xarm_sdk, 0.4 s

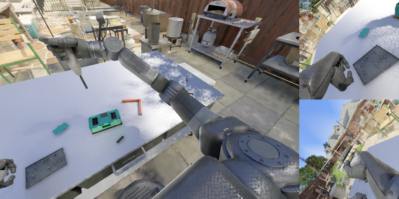R 572 52 445, -38 92 9, 92 38 2, 0, tips 36 64 103, 20 35 74, 5 36 75, -9 29 71, -21 28 70. L 437 348 59, 0 0 -100, -100 0 0, 1, tips 17 -35 107, 18 -59 108, 6 -44 74, -10 -40 66, -21 -39 59. Base. Head -32 43. Camera 93 -38 597, 57 -39 -72, -54 -84 4
right.set_servo_cartesian([571.6, 52.1, 444.8, 13.9, -84.7, -81.2])
right.set_gripper_position(0)
right.move_thumb(35.9, 63.8, 102.9)
right.move_index(19.6, 35.5, 73.9)
right.move_middle(5.3, 35.8, 75.0)
right.move_ring(-8.5, 29.4, 70.8)
right.move_little(-21.2, 27.8, 69.5)
left.set_servo_cartesian([436.5, 347.8, 59.1, -179.9, 0.2, -90.0])
left.set_gripper_position(6)
left.move_thumb(17.4, -35.5, 106.7)
left.move_index(18.3, -58.6, 107.7)
left.move_middle(6.3, -43.6, 74.3)
left.move_ring(-9.7, -40.1, 66.3)
left.move_little(-21.0, -39.1, 59.5)
base.move(0.0, 0.0, 0.0)
head.move(-32.5, 43.4)

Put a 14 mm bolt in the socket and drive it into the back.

right.set_servo_cartesian([571.3, 49.7, 445.6, 15.1, -85.1, -82.5])
right.move_thumb(33.7, 74.1, 96.3)
right.move_index(18.7, 44.1, 51.7)
right.move_middle(3.6, 40.8, 51.0)
right.move_ring(-9.9, 39.4, 45.9)
right.move_little(-22.3, 40.2, 43.9)
left.set_servo_cartesian([436.3, 346.3, 59.9, -179.9, 0.3, -90.0])
left.set_gripper_position(9)
left.move_thumb(17.3, -35.6, 106.7)
left.move_index(18.1, -58.8, 107.7)
left.move_middle(6.2, -43.7, 73.9)
left.move_ring(-9.7, -40.2, 65.5)
left.move_little(-21.0, -39.3, 59.0)
base.move(0.2, -1.1, 0.0)
